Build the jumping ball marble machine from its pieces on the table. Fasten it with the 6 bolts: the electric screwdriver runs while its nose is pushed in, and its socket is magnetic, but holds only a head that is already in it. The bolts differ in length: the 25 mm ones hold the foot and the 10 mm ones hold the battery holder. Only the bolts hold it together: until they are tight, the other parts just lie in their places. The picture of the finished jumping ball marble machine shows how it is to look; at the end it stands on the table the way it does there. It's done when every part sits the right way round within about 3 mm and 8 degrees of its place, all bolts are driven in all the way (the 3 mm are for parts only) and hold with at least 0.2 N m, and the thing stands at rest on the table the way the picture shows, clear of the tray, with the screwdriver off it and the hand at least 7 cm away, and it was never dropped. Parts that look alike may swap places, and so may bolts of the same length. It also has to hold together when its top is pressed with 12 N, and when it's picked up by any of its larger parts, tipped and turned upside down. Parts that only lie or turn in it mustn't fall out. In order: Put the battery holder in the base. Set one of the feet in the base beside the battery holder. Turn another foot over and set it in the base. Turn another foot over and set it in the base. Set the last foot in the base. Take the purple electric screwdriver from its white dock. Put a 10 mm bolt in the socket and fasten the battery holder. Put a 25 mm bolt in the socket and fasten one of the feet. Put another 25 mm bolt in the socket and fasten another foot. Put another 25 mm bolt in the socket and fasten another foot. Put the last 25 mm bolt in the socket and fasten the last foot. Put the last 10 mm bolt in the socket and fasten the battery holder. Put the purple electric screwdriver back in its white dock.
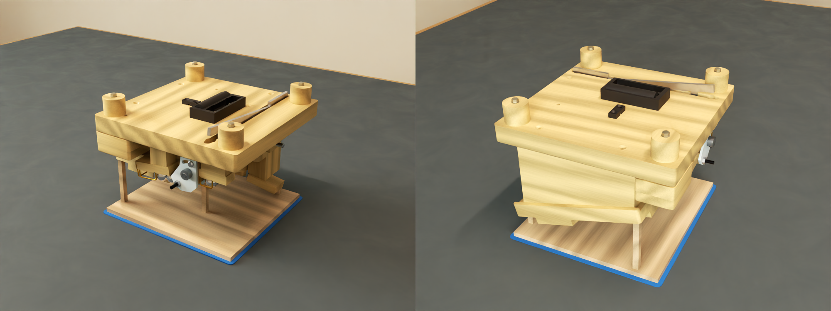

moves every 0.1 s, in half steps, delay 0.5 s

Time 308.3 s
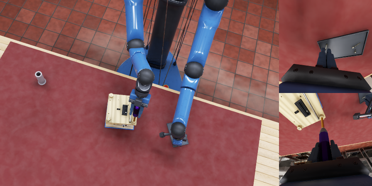C565 R523845374485586452595499469033e523837470 L591909356521598496522499597007e599829432

hold
hold
hold
hold
hold
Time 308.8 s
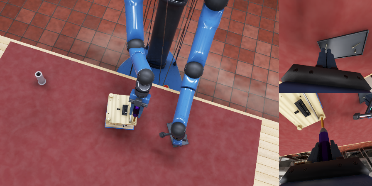C565 R523846374485586452595499469033e523837470 L591909356521598496522499597007e599829432

hold
hold
hold
hold
hold
hold
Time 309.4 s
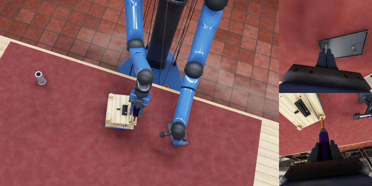C565 R523846374485586452595499469033e523837470 L591909356521598496522499597007e599829432

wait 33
R498510501
R498504501 L499504498
R498494501 L497510499500498500500
R498482501 L498514501500496500500
R499470503 L498516501500496500500
R499466503 L499512503
R502476503 L499504503500498500500
L501502502
hold
hold
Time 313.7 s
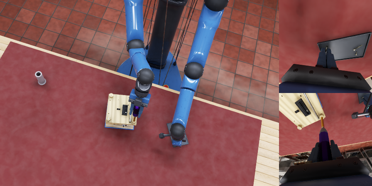C565 R522843374485587452595499469033e523836469 L590912356521598496520499598007e599828431

R500498500 L501502502500500500493
hold
hold
hold
hold
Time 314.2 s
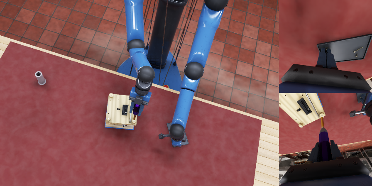C565 R523839374485587452595499469033e523834467 L590913356521598497519499598007e598825429

hold
hold
hold
hold
hold
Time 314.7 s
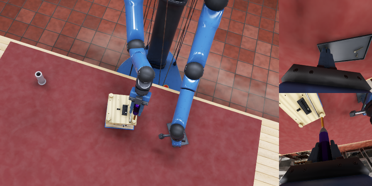C565 R523839374485587452595499469033e523834467 L590913356521598496519499598002e598825429

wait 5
R500494500 L502498503e501498502
R500484500 L502486503e501488502
R501468502e500472500 L500470500e500472500
R502456503e500460500 L500458500e500456500
R501446502e499448503 L499448503e500446500
R501440502e499440503 L499440503e500438500
R499436503e499434505 L501436502e501432502
R500434500e500428507 L502434503e502426503
R500436500e499424510 L502436503e502420503
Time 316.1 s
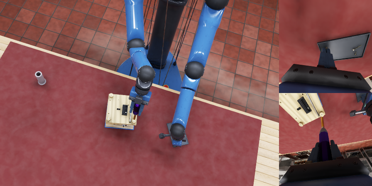C565 R523836374485587453595499469033e523831467 L590910356521598497519499598002e598822429

R501442502e497426515 L501442506e501418506
R501450502e497432518 L501450506e502424508
R501460502e498440520 L502460508e503432510
R499476503e498454520 L502474508e503446510
R499490503e497470518 L501488506e502462508
